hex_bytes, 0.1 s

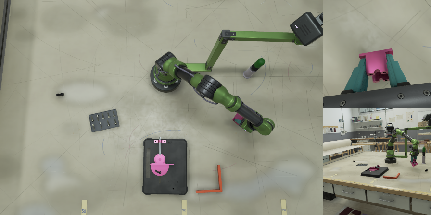R 399 1262 181, -16 94 31, 58 -16 80, 38. Camera 1364, 1 98 18, 100 -1 0

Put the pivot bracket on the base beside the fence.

7F16DC7D885E8049B8BBA
